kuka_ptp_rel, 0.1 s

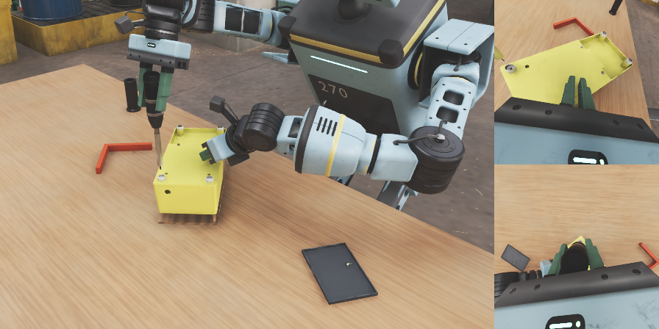R joints 139 11 -79 56 -95 92 -151, 685 -71 289, 34 10 -94, 29 -96 0, 32. L joints 111 24 -76 88 -73 51 -36, 560 -61 131, 0 -80 -59, -100 -1 0, 8. Torso joints 307. Base. Camera 1160 668 656, -61 -61 -51, -71 70 0

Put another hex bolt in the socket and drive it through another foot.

R: GRIP(0.2)
L: GRIP(9.0)
